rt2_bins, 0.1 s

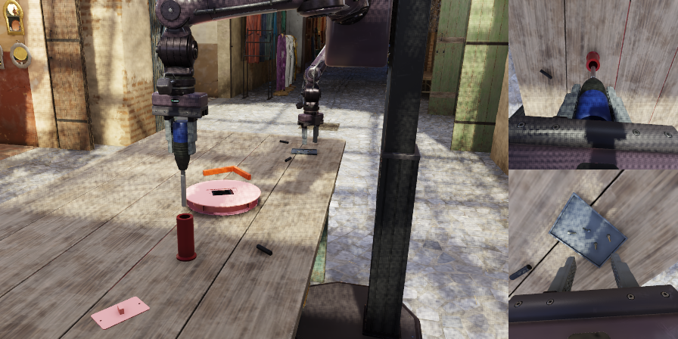R 240 -436 818, 0 0 -100, -63 -78 0, 51. L 377 589 1028, 0 0 -100, 100 0 0, 37. Base. Camera -28 1459 1273, 25 -92 -30, -96 -27 1

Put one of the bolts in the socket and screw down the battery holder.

0 127 128 124 128 128 128 228 128 128 128 128 128 128 255 128 128 128
